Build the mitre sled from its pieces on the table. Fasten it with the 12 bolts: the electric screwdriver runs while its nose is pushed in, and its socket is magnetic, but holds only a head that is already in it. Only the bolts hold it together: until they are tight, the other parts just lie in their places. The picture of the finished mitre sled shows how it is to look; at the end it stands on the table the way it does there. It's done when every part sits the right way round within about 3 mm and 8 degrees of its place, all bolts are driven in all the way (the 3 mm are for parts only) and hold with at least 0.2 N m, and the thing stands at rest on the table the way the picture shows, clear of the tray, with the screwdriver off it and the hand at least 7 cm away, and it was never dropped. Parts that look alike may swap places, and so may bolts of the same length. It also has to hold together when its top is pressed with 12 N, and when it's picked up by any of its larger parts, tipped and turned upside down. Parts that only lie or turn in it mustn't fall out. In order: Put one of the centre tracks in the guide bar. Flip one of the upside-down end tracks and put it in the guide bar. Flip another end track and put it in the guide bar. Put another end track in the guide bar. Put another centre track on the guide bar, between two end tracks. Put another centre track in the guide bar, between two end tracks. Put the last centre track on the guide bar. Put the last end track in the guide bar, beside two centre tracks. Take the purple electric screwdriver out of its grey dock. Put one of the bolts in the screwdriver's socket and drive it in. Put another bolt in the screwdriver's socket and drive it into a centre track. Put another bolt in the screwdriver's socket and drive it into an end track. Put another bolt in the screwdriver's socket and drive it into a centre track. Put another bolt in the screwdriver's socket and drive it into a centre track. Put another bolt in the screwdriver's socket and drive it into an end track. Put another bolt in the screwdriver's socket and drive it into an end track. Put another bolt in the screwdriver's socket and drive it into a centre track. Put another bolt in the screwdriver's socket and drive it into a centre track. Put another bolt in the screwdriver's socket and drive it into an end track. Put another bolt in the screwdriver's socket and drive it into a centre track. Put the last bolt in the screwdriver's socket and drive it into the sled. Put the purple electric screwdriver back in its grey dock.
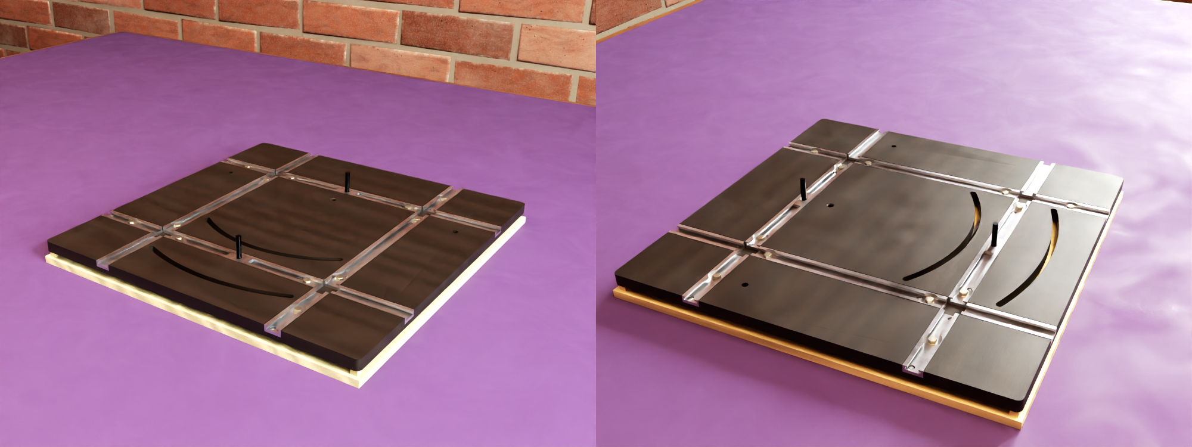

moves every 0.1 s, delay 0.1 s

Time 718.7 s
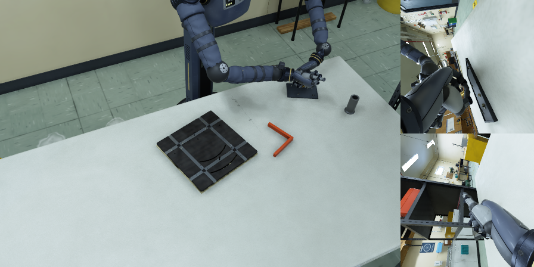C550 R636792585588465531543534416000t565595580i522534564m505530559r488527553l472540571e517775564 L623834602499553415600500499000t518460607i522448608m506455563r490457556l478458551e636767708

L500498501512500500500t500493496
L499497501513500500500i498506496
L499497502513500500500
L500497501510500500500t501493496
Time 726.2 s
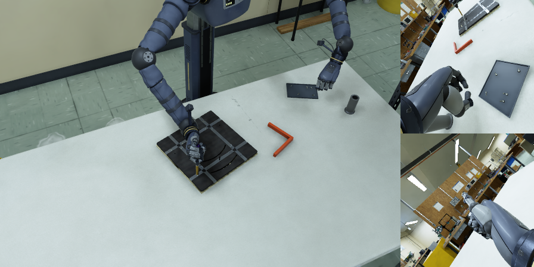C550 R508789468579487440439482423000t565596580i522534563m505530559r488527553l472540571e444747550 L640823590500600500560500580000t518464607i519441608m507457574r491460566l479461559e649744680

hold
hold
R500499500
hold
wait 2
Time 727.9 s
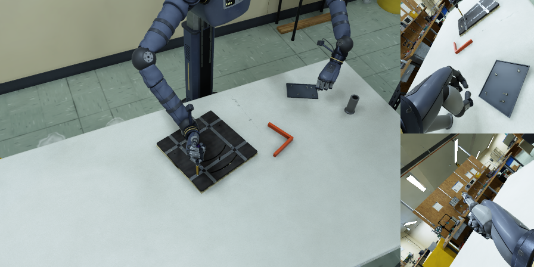C550 R508789468579488440439482423000t565596580i522534563m505530559r488527553l472540571e444747550 L640823590500600500560500580000t518464607i519441608m507457574r491460566l479461559e649744680

hold
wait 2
R499499501
R497499501
R496499501
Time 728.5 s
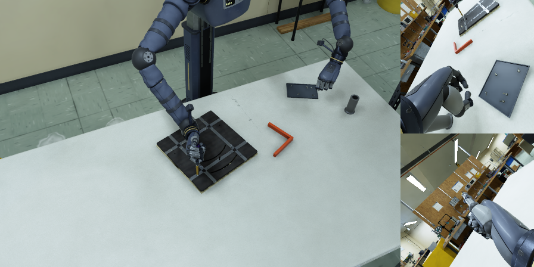C550 R508789468579488440439482423000t565596580i522534563m505530559r488527553l472540571e444746550 L640823590500600500560500580000t518464607i519441608m507457574r491460566l479461559e649744680

hold
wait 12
R500500501
hold
R501501500
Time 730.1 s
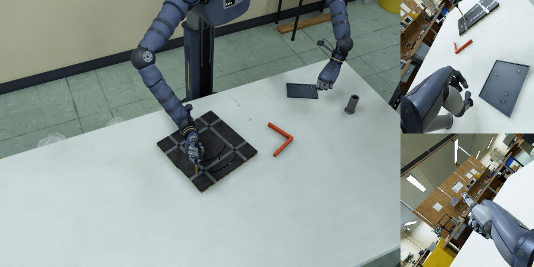C550 R507789468579488440439482423000t565596580i522534563m505530559r488527553l472540571e444746550 L640823590500600500560500580000t518464607i519441608m507457574r491460566l479461559e649744680

R501501500
R500502501
R500502501
R500502501
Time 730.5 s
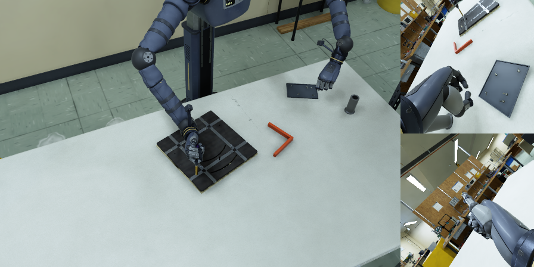C550 R507790468579488440439482423000t565596580i522534563m505530559r488527553l472540571e444747550 L640823590500600500560500580000t518464607i519441608m507457574r491460566l479461559e649744680

R500502500
R499501500
hold
hold
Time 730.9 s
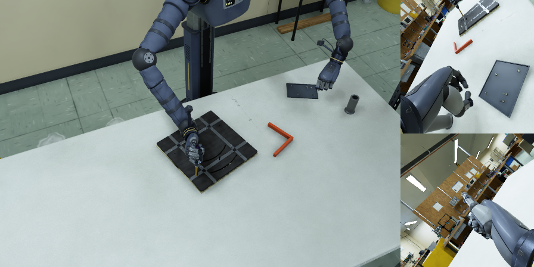C550 R507791468579488440439482423000t565596580i522534563m505530559r488527553l472540571e445748550 L640823590500600500560500580000t518464607i519441608m507457574r491460566l479461559e649744680

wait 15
R500500500
hold
R500502500
R501503500
R501504501e504500497
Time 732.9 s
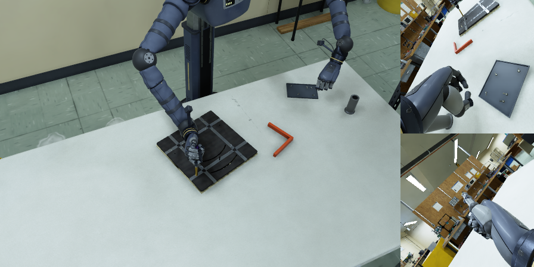C550 R507791468579487440438482423000t565596580i522534563m505530559r489527553l472540571e445748550 L640822590500600500560500580000t518464607i519441608m507457574r491460566l479461559e649744680

R501505500
R501505499
hold
R500505500
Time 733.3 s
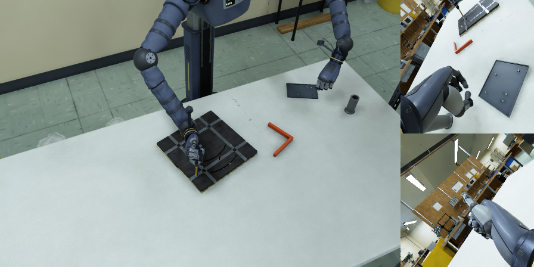C550 R507792467579488440439481423000t565596580i522534563m505530559r489527553l472540571e446748549 L640823590500600500560500580000t518464607i519441608m507457574r491460566l479461559e649744680

hold
hold
R500505501i500501498
hold
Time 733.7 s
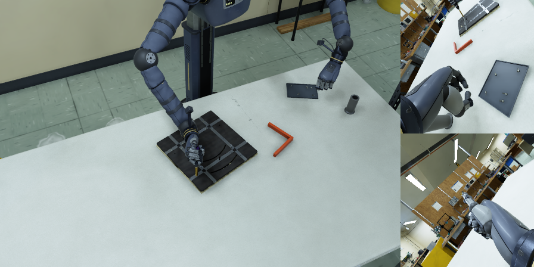C550 R507792467579489440439482423000t565596580i522534563m505530559r489527553l472540571e446748549 L640822591500600500560500580000t518464607i519441608m507457574r491460566l479461559e649744680

hold
hold
R500505500
hold
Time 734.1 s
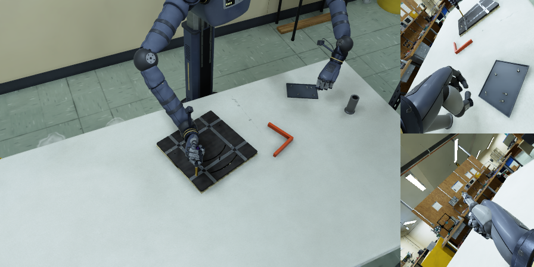C550 R507792468579488440439481423000t565596580i522534563m506530559r489527553l472540571e446748549 L640822591500600500560500580000t518464607i519441608m507457574r491460566l479461559e649744680

Ri500501498
hold
R500505500
hold
